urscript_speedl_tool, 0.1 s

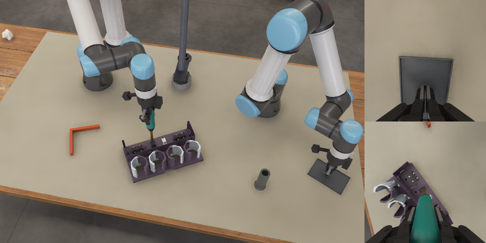R -122 1043 781, 1 100 0, 28 0 96, 36. L 607 1222 635, 6 100 -5, 59 0 81, 2. Camera 2011, 0 81 59, 100 0 0

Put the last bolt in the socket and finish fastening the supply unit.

speedl(in_tool([0.000, -0.007, 0.000, 0.00, 0.00, 0.00]), a=5) # right
rq_move(176) # right
speedl(in_tool([0.000, 0.000, 0.000, 0.00, 0.00, 0.00]), a=5) # left
rq_move(255) # left
